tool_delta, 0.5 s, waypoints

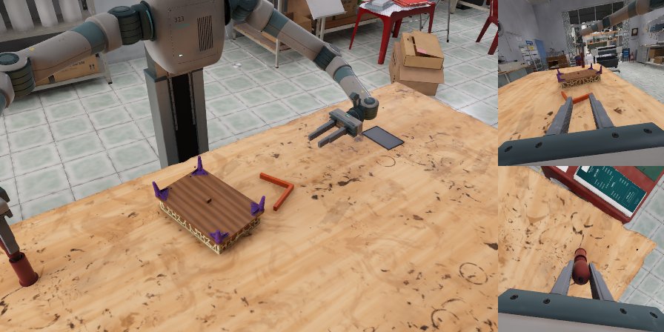R -610 775 673, 0 100 0, -81 0 59, 35. L 242 810 1187, -82 19 -55, -56 -1 83, 40. Base. Camera 1684, 0 62 79, 100 0 0

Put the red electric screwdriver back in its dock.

R500499502500500500465 L500500500500500500500 B500500500
